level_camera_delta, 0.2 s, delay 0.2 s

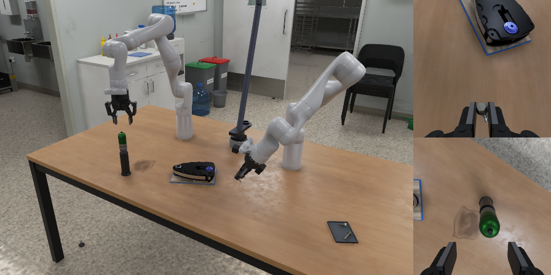R -374 565 1429, 1 100 0, -100 1 1, 58. L 138 730 1233, -41 81 41, 49 -19 85, 13. Camera 844, 0 42 91, 100 0 0

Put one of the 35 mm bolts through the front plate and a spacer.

R490514501500504501500 L419495558521530520496
